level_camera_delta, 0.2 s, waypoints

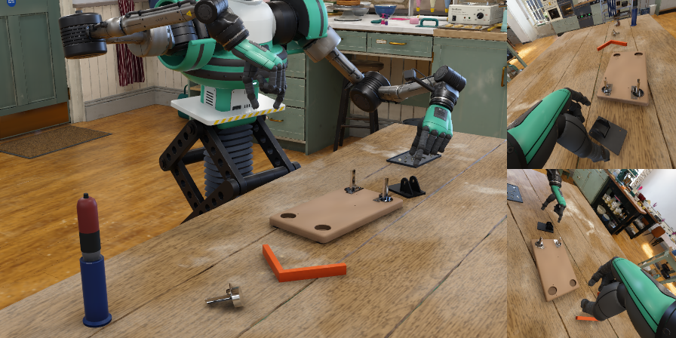R 22 307 1393, 1 100 1, 100 -1 -9, 15, tips 15 26 124, 15 69 126, 6 43 74, -10 40 66, -22 39 59. L 398 500 1636, -37 93 3, 13 2 99, 62, tips 15 6 124, 15 -99 125, 6 -44 74, -10 -40 66, -22 -39 60. Base. Camera 594, 0 31 95, 100 1 0

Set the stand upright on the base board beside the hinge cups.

R500501500500499500501t500500500i500500500m500500500r500500499l500500500 L497500488492548484440t501457498i502541498m500500494r500500495l501500497 B500500500
